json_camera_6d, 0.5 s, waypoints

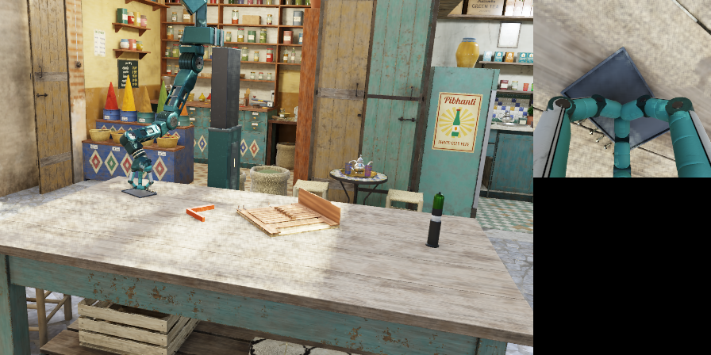R -592 58 2139, -10 98 19, -97 -14 21, 0, tips 0 -9 136, 5 3 134, -9 5 136. Base. Camera 605, 5 -97 -23
{"arm": {"position": [-0.592, 0.058, 2.139], "rotation": [-0.229, 0.159, -0.960, -0.968, -0.139, 0.208], "gripper": 0.000, "thumb": [0.000, -0.009, 0.136], "index": [0.005, 0.003, 0.134], "middle": [-0.009, 0.005, 0.136]}, "base": [0.000, 0.000, 0.000]}

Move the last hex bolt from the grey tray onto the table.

{"arm": {"position": [-0.530, 0.055, 2.157], "rotation": [-0.167, 0.101, -0.981, -0.975, -0.166, 0.149], "gripper": 0.000, "thumb": [0.000, 0.000, 0.129], "index": [-0.003, -0.002, 0.128], "middle": [0.002, -0.001, 0.128]}, "base": [0.000, 0.000, 0.000]}
